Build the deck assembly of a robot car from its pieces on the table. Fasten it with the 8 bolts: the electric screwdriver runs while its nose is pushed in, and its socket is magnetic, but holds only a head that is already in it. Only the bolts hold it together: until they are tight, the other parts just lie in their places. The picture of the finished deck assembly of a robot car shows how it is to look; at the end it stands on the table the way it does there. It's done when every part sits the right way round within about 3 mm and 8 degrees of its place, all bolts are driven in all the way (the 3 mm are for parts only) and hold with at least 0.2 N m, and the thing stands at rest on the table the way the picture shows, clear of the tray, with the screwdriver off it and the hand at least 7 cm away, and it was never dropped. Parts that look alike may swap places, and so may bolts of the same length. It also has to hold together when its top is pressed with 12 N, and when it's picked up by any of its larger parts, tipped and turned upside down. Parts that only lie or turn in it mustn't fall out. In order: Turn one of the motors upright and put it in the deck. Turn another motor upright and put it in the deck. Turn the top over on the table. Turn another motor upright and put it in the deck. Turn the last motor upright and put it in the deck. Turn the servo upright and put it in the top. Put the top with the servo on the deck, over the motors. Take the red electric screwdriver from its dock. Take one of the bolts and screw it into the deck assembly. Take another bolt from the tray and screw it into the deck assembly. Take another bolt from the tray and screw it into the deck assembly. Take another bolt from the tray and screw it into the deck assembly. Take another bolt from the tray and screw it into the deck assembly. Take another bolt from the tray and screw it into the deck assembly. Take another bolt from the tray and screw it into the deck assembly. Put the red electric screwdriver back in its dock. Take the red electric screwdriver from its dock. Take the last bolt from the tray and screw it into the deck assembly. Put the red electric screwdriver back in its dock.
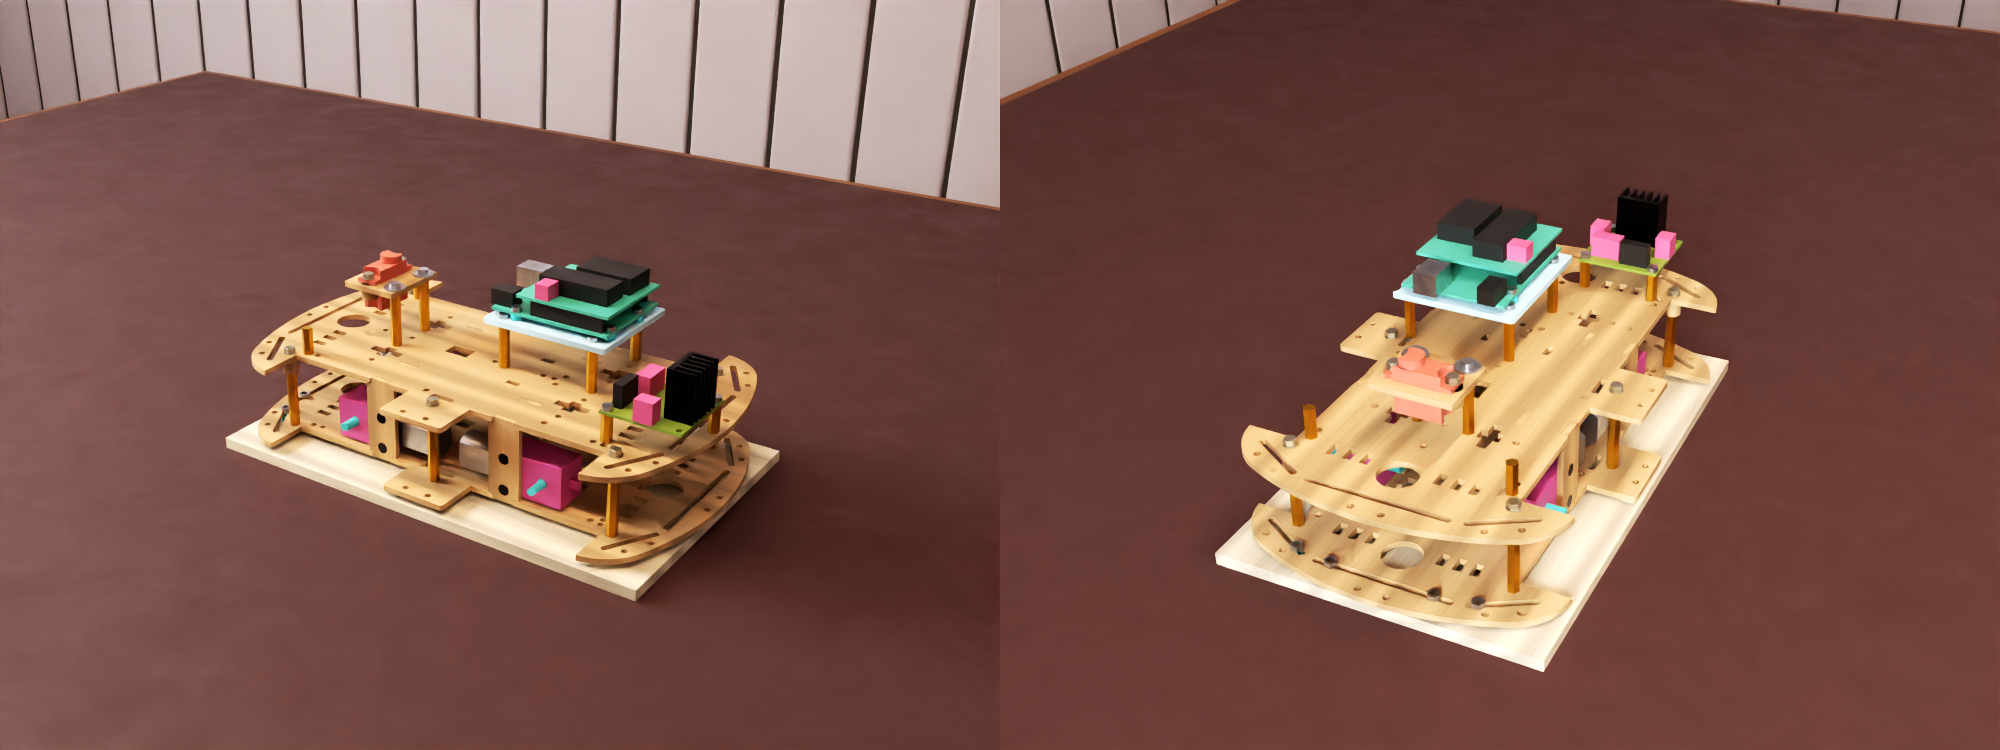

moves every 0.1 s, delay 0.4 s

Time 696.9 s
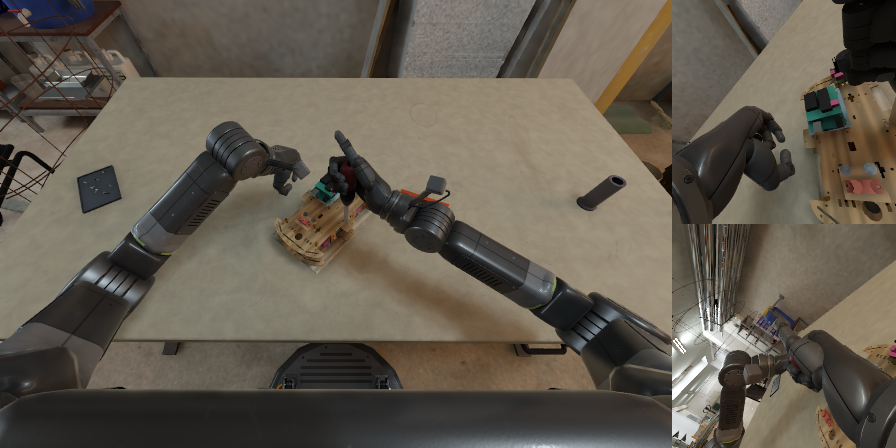C558 R492589335401492491491492599000t566595579i521536575m505532568r489531567l470556580e604607271 L473622356501600500467500405004t518467606i518439608m506456574r490460566l479461560e409604286 E500555

hold
R500504499
hold
hold
hold
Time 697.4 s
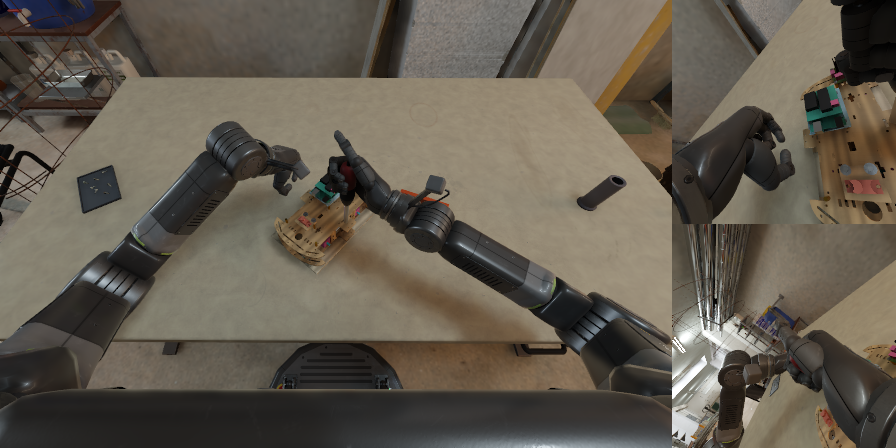C558 R491589335401492491491492599000t566595579i521536575m505532568r489531567l470556580e604607271 L473622356501600500467500405004t518467606i518439608m506456574r490460566l479461560e409604286 E500555

R500504500
hold
hold
hold
hold
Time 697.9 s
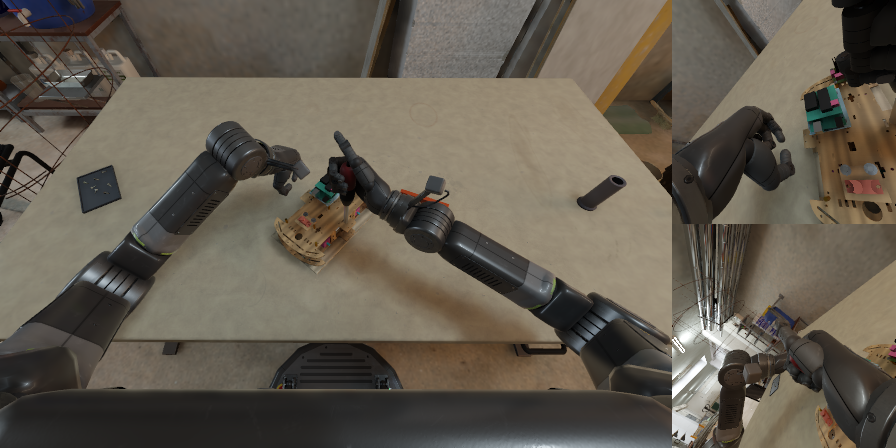C558 R491589335401493491491492599000t566595579i521536575m505532568r489531567l470556580e604607271 L473622356501600500467500405004t518467606i518439608m506456574r490460566l479461560e409604286 E500555

hold
hold
R500504499
hold
R500504500
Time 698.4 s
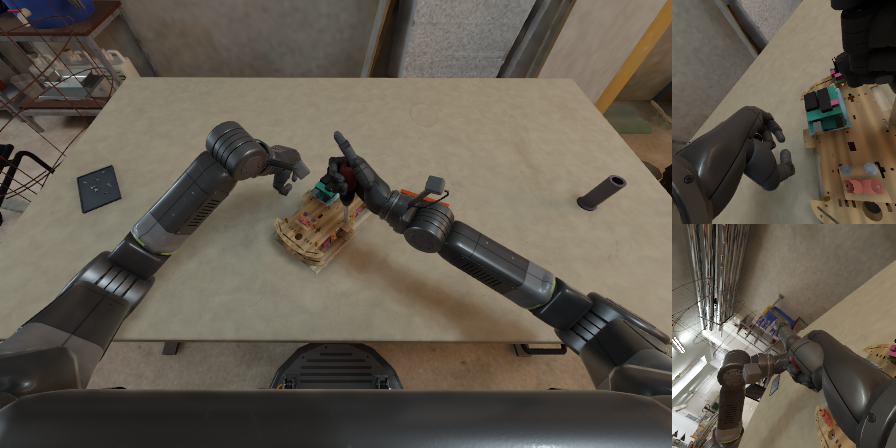C558 R491589335401493491491492599000t566595579i521536575m505532568r489531567l470556580e604607271 L473622356501600500467500405004t518467606i518439608m506456574r490460566l479461560e409604286 E500555

hold
hold
hold
R501504499
hold
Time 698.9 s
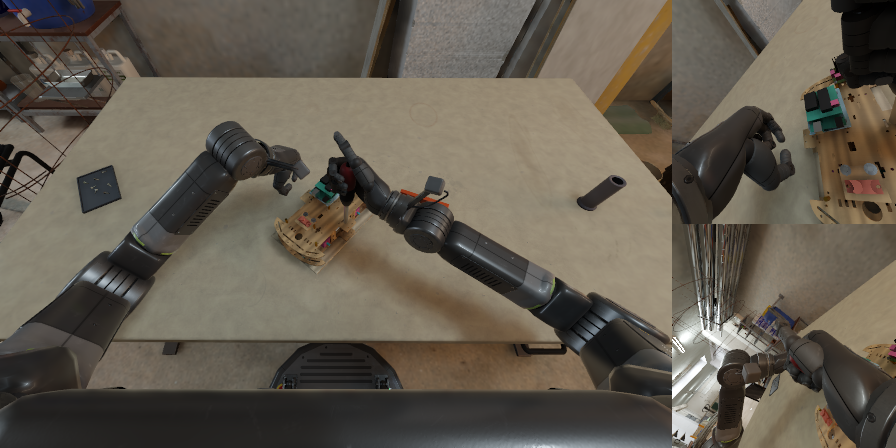C558 R491589335401493491491492599000t566595579i521536575m505532568r489531567l470556580e604607271 L473622356501600500467500405004t518467606i518439608m506456574r490460566l479461560e409604286 E500555

R500504499
hold
R500504500
hold
hold
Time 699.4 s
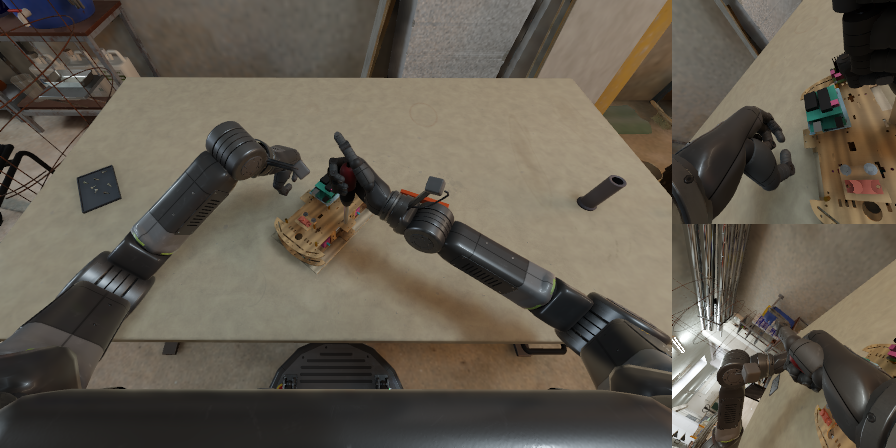C558 R491589335401493491491492599000t566595579i521536575m505532568r489531567l470556580e604607271 L473622356501600500467500405004t518467606i518439608m506456574r490460566l479461560e409604286 E500555

hold
Ri500500498m500501497r500501497
hold
R500504499
hold
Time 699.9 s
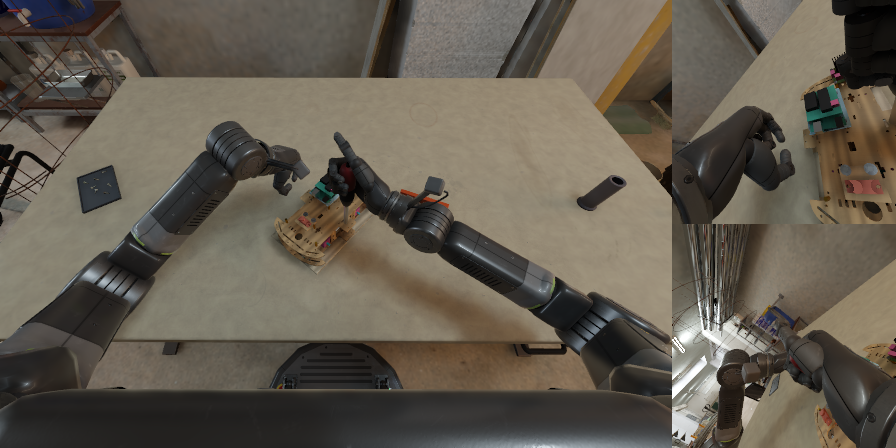C558 R491590335401493490491492599000t566595579i521536575m505531566r489530566l470556580e604607271 L473622356501600500467500405004t518467606i518439608m506456574r490460566l479461560e409604286 E500555

Rm500501497
R501494499
R501476499
R502467499
R502468498
R501483498
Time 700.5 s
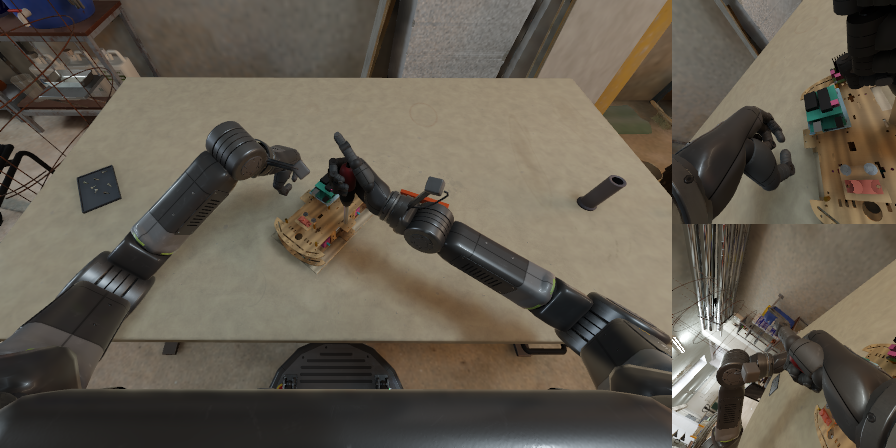C558 R491590335401493491491492599000t566594579i521536575m505531566r489530566l470556580e604607271 L473622356501600500467500405004t518467606i518439608m506456574r490460566l479461560e409604286 E500555

R500492499
hold
hold
hold
hold
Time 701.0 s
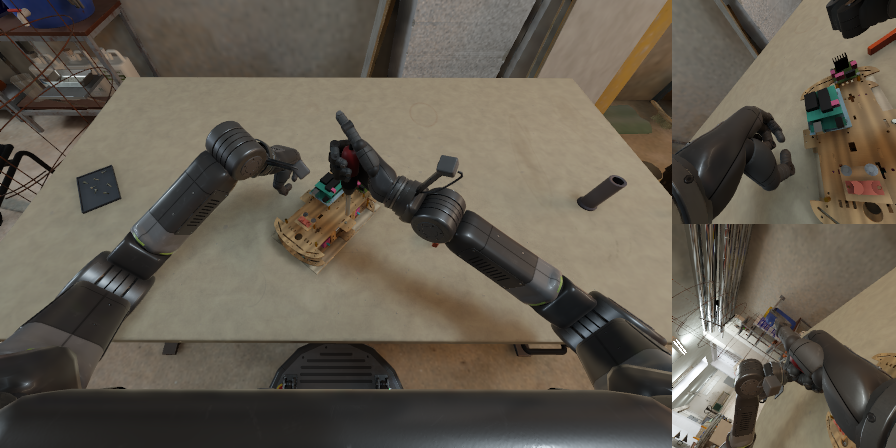C558 R492579334401492491491493599000t566594579i521536575m505531566r489530566l470556580e603607271 L473622356501600499467500405004t518467606i518439608m506456574r490460566l479461560e409603286 E500555

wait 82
R506497502
R517495506
R529491511
R538488515
R544486518
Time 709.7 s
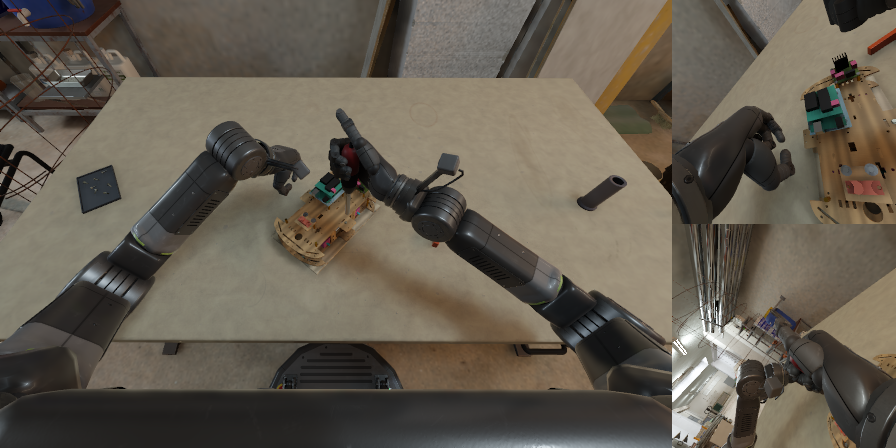C558 R492578335401492491491493599000t566594579i521536575m505531566r489530566l470556580e603607271 L473622356501600499467500405004t518467606i518439608m506456574r490460566l479461560e409603285 E500555

R546486519
R548485519
R548485517
R546485516
R544486516
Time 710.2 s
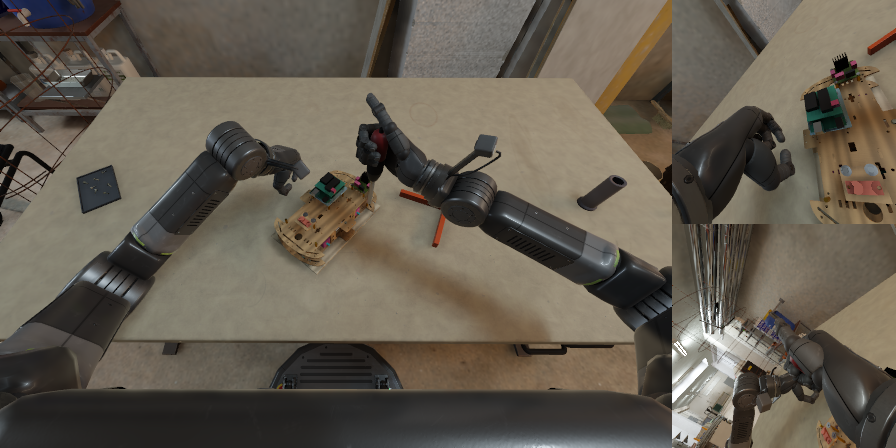C558 R506574341401492491491493599000t566594579i521536575m505531566r489530566l470556580e618587275 L473622356501600499467500405004t518467606i518439608m506456574r490460566l479461560e409604285 E500555

R537488514m500501497
R527490510
R515493506
hold
hold
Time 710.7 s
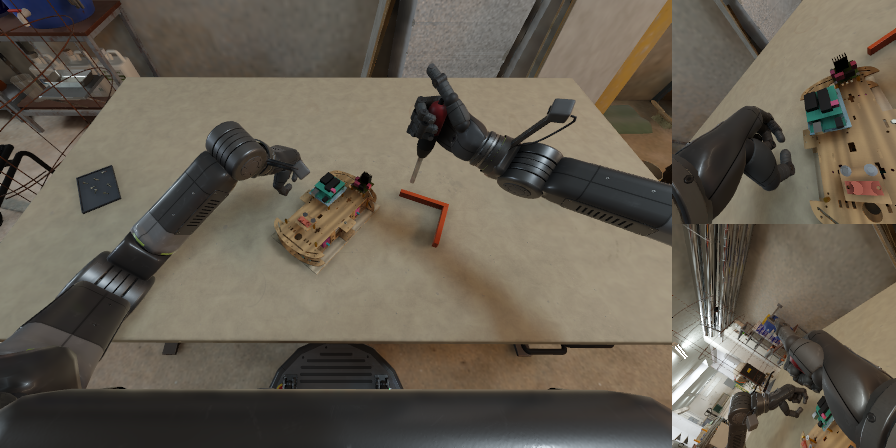C558 R531568351401491491491493599000t566594579i521536575m505530566r489530565l470556580e629560273 L473622355501600499467500405004t518467606i518439608m506456574r490460566l479461560e409604285 E500555

hold
hold
R499498499
B500501500
B500510500
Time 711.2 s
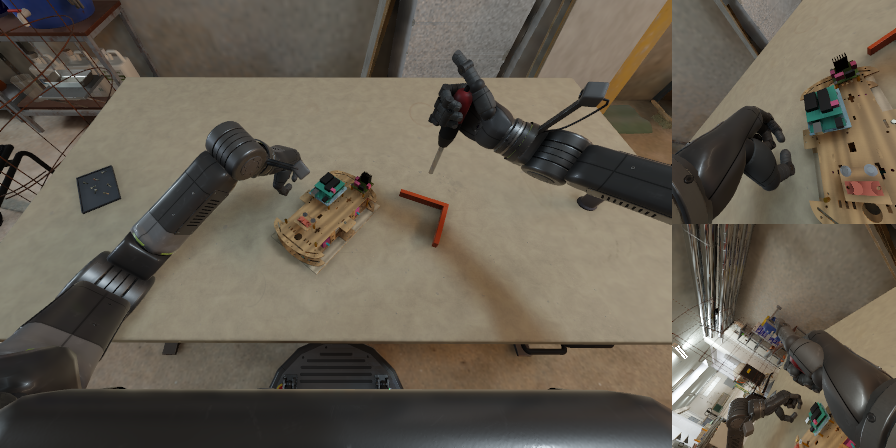C558 R539566354401492491491493599000t566594579i521536575m505530566r489530565l470556580e630556272 L473622355501600499467500405004t518467606i518439608m506456574r490460566l479461560e409603285 E500555

B500525500
B499540499
B499550499
B500553500
B500549500
R505500500500500499500 B499538500
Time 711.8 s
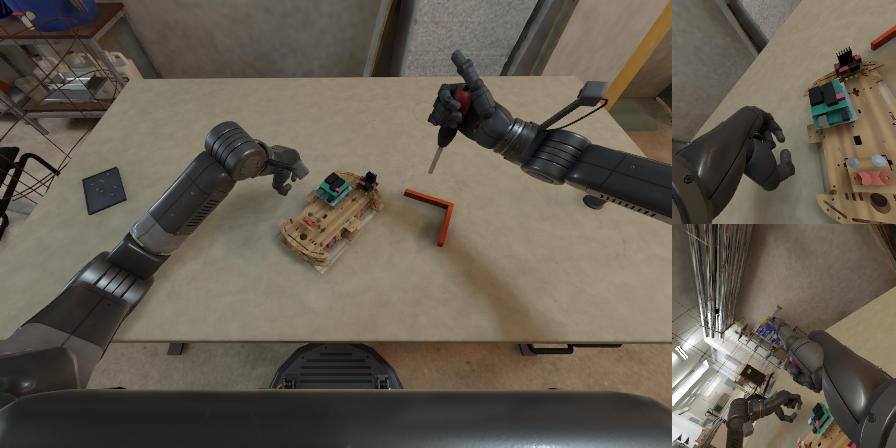C558 R537566354401491491491493599000t566594579i521536575m505530566r489530565l470556580e629556272 L471622355500600499467499405004t518467606i518439608m506456574r490460566l479461560e408603285 E500555

B499523499
hold
hold
hold
hold
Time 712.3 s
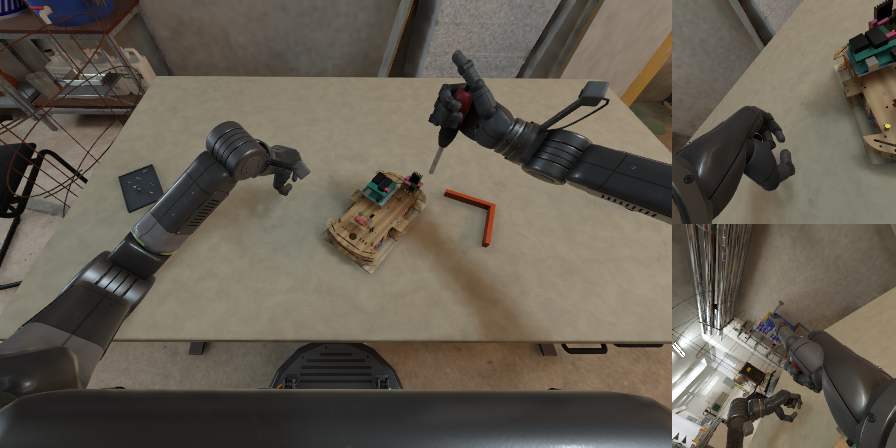C558 R539565354401493490491493599000t566594579i521536575m505530566r489530565l470556580e634556272 L474623355501600499467500405004t518467606i518439608m506456574r490460566l479461560e412603285 E500555

hold
hold
hold
hold
hold
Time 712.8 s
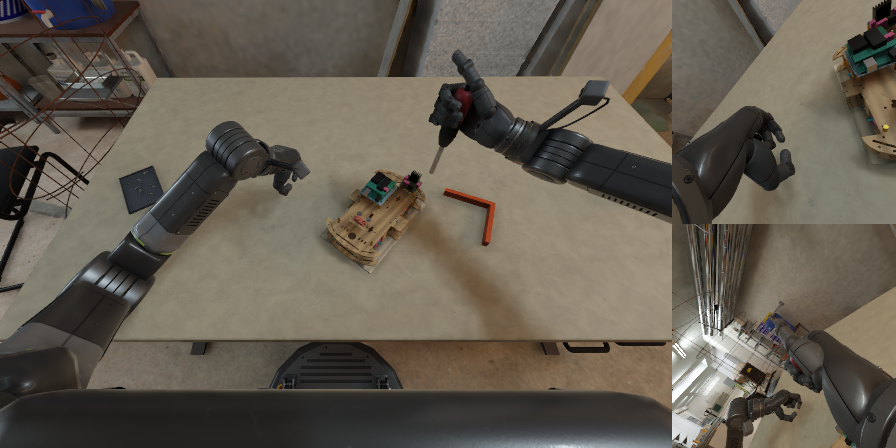C558 R538566354401492490491493599000t566594579i521536575m505530566r489530565l470556580e630556272 L472622355500600499467500405004t518467606i518439608m506456574r490460566l479461560e408603285 E500555

hold
hold
hold
hold
hold
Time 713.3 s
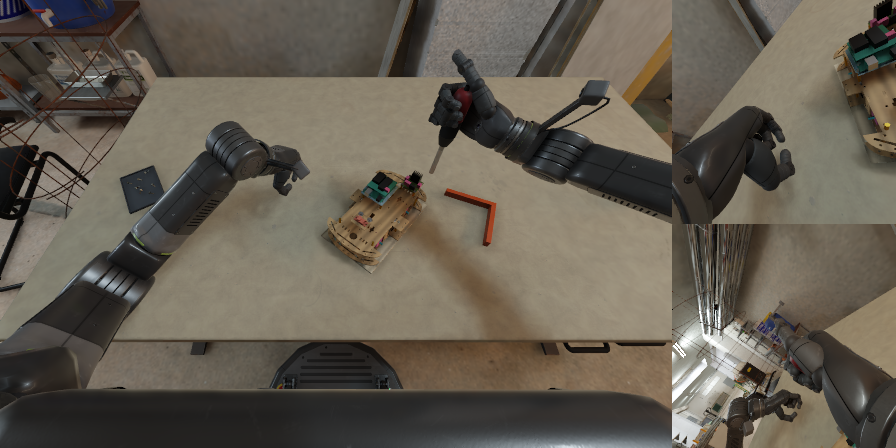C558 R539566354401492490491493599000t566594579i521536575m505530566r489530565l470556580e630556272 L473622355501600499467500405004t518467606i518439608m506456574r490460566l479461560e409604285 E500555

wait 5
R503498499500501499500 L494500499
R515498500500505499500 L482501501
R529498501500510499500 L468503502501500500500
R541498502501514499500 L456505503
R548498503501515499500 L448506504501500499500
R549497504500516500500 L445507505501500499500
R544497504500515500500 L447508505502501499500
R535498502500512499500 L448508506
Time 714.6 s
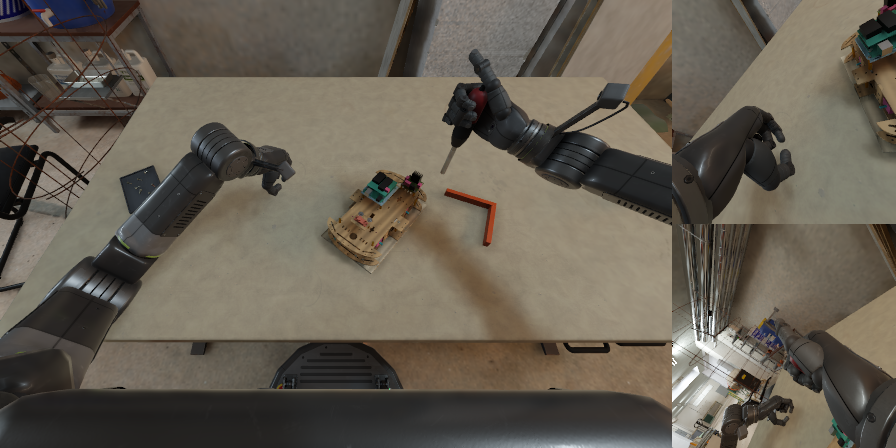C558 R547565355400493499500493600000t566594579i521536575m505530566r489530565l470556580e632555267 L464624356500600500467500405004t518467606i518439608m506456574r490460566l479461560e405603283 E500555

R523498501500507499500 L448508506
R510497500 L449507506501500500500
R502498500500501500500 L448507506501500499500
L449506507502500499500
L449507506
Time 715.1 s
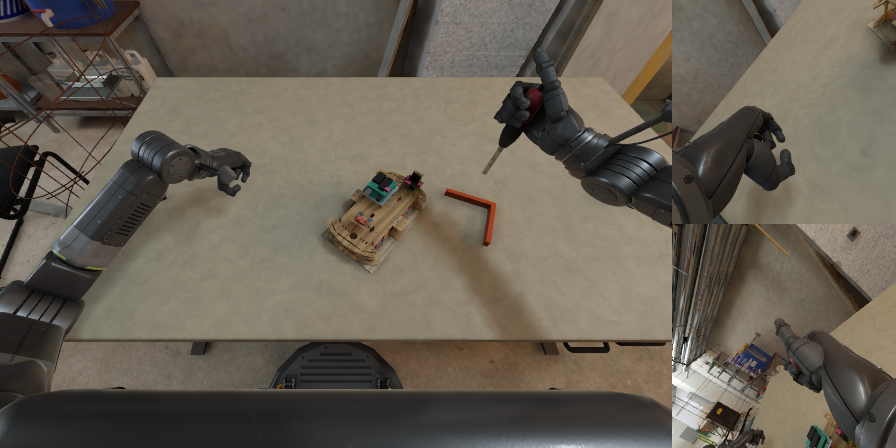C558 R569565358403493523524493597000t566594579i521536575m505530565r489530565l470556580e637554254 L438628359502600502466502406004t518467606i518439608m506456574r490460566l479461560e390598272 E500555

L449508506501500500500
L448508506501500500500i500499500
L448508506502500500500
L448508506
L448507506501501500500
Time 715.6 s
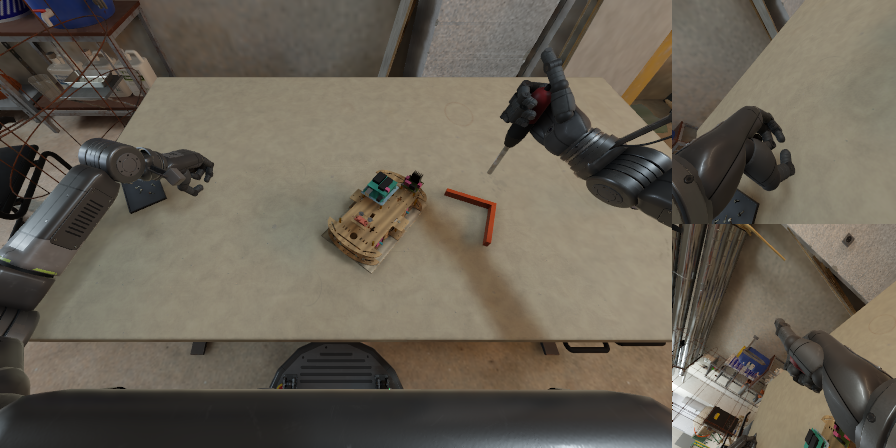C558 R571565358403493525526493596000t566594579i521536575m505530566r489530565l470556580e637554253 L412632363502600504466504406004t518467606i518439608m506456574r490460566l479461560e382592265 E500555

L447507506501501500500
L449506506502500500500
L455507505
L464505504501500500500
L476504502
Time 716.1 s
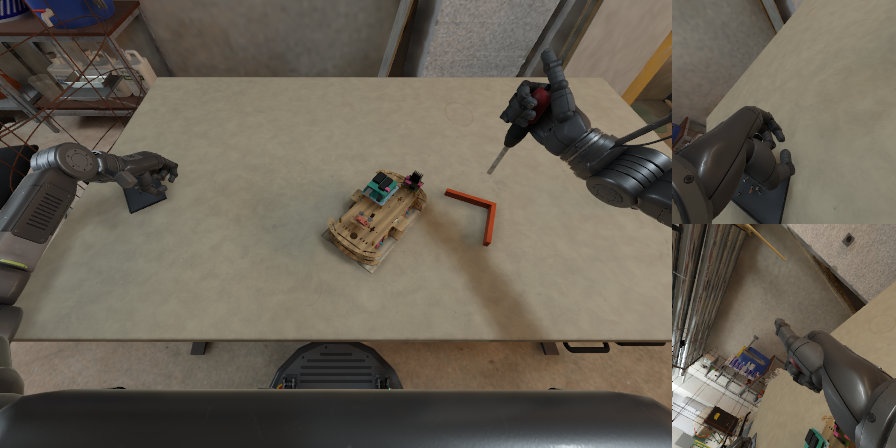C558 R571565358403493525525493596000t566594579i521536575m505530566r489530565l470556580e637554253 L385636366503600506465506406005t518467606i518438608m506456574r490460566l479461560e380589264 E500555

L489501501
hold
hold
L500499499
hold
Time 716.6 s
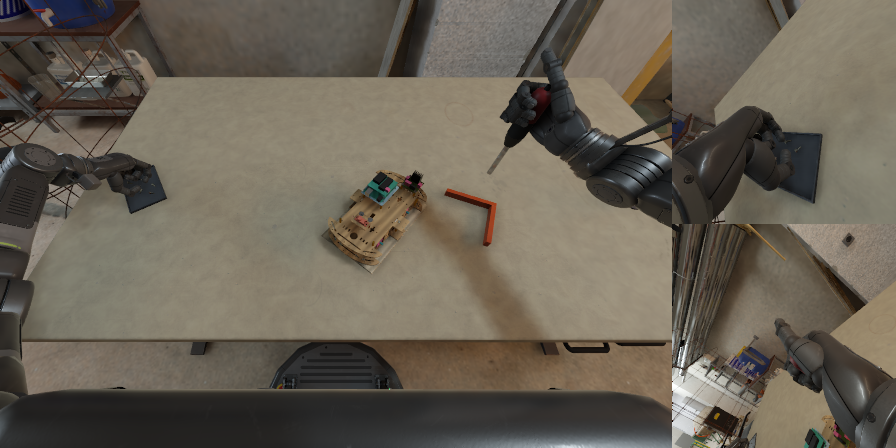C558 R571565358403493525525493596000t566594579i521536575m505530565r489530565l470556580e637554253 L367640368504600507465508407005t518467606i518438608m506456574r490460566l479461560e382588272 E500555

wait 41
L500500499
L504506498500502500500
L509515496500505500500
L510517496
L506514498501502500500
L502507499501501500500
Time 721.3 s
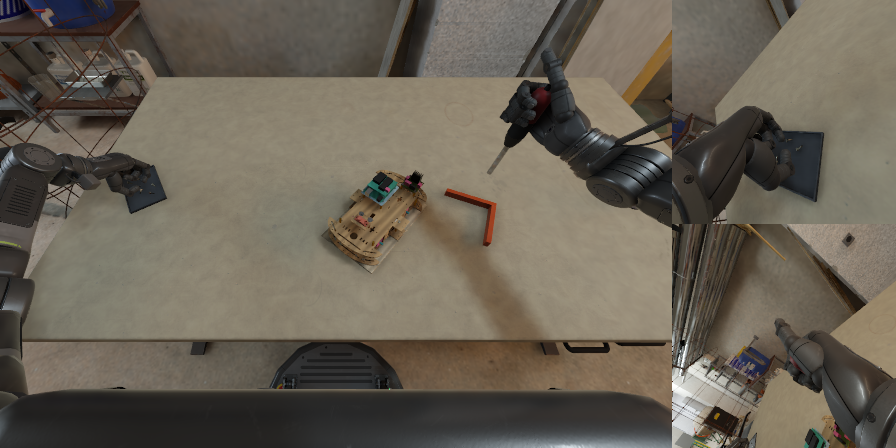C558 R571565358403493525525493596000t566594579i521536575m505530565r489530565l470556580e637554253 L367640368503600507465508407005t518467606i518438608m506456574r490460566l479461560e382587272 E500555

hold
hold
hold
L500499499
hold
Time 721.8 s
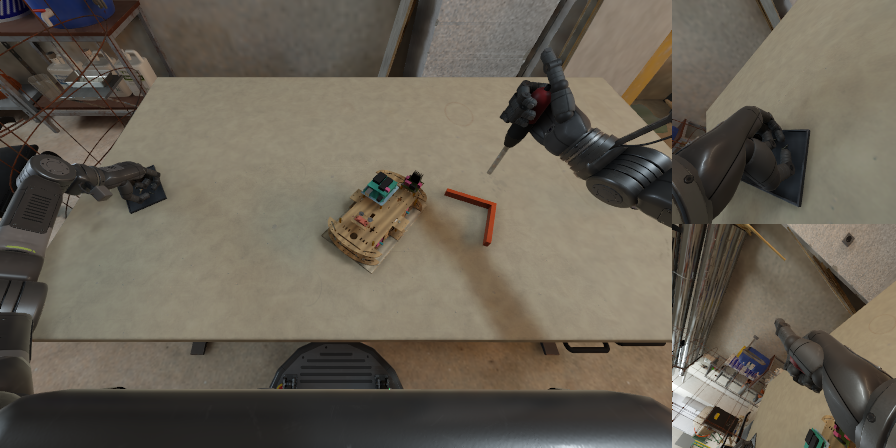C558 R571565358403493525525493596000t566594579i521536575m505530565r489530565l470556580e637554253 L370646367504600508461509408005t518467606i518438608m506456574r490460566l479461560e384590272 E500555

L500500499
L500501499
L500503499
L500503500
L500503500
Lt500501501
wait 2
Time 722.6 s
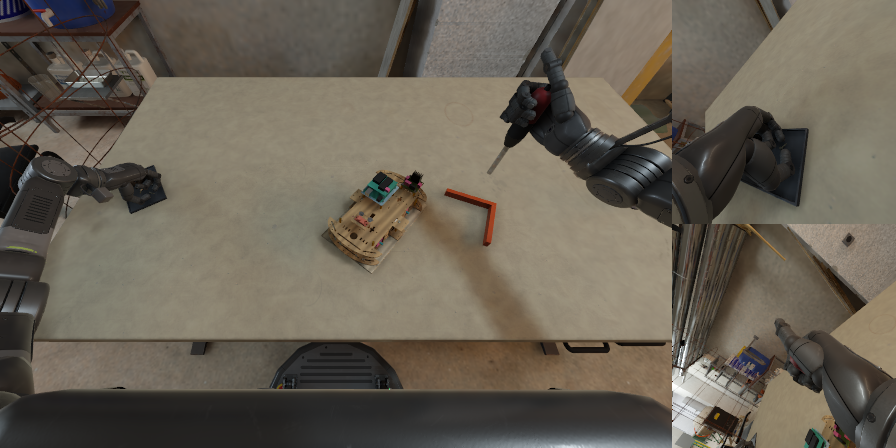C558 R571565358403493525525493596000t566594579i521536575m505530566r489530565l470556580e637554253 L370647367504600508461509409004t518467606i518438608m506456574r490460566l479461560e384591272 E500555

Lt499502502
hold
Lt499501502i499501500
L500502499t500500501i500501500
Lt500497500i500503499m500500498r500499499l500500499
L500501499t501495498i501505497m500500497r500500497l501500497
Lt501494498i501505497m500500497r500500497
L500500500i501504499m500500497r500500497l501500497
Lt500498500i500502500m500500497r500500497l500500498
Lm500500497r500500497l500500498
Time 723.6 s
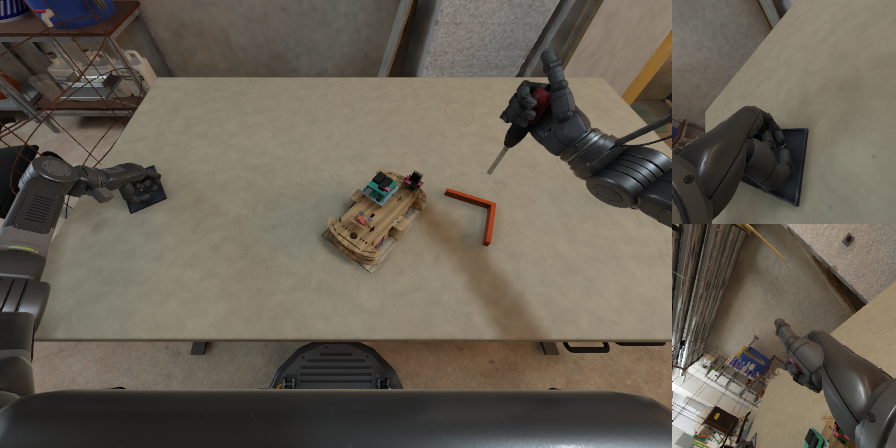C558 R571565358403493525525493596000t566594579i521536575m505530565r489530565l470556580e637554253 L370647367504600508461509408002t517465605i518440607m506456573r490460565l479461559e385591273 E500555

L500499499t500498500i500502500m500500497r500500497l500500498
L500500499t500497500m500500497r500499497l500499498
L500501499i500502500m500500497l500499498
Lt500498500m500500497r500499498l500499498
Lt500499500m500499498
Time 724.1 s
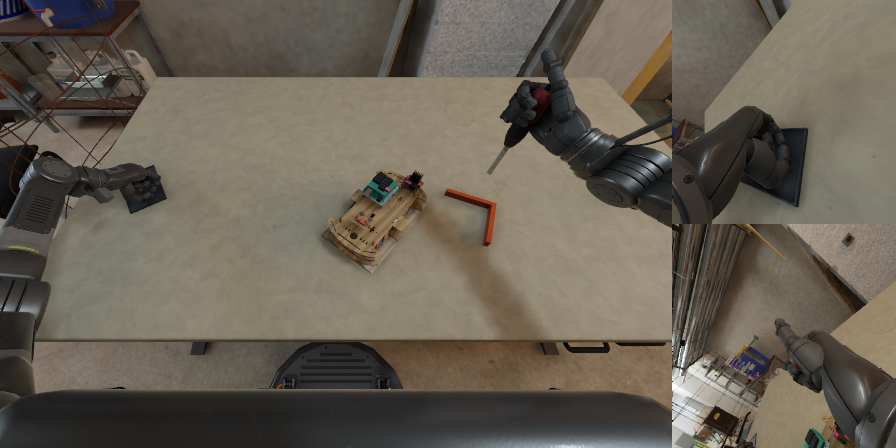C558 R571565358403493525525493596000t566594579i521536575m505530565r489530565l470556580e637554253 L370648367504600508461509409000t518460604i519445605m506456568r490460560l479461555e385591272 E500555

Lt500497499i501504499r499499499l500499499
Lm500499499
Lr500499499l500499499
Lt500496499i500504498r500498499
hold
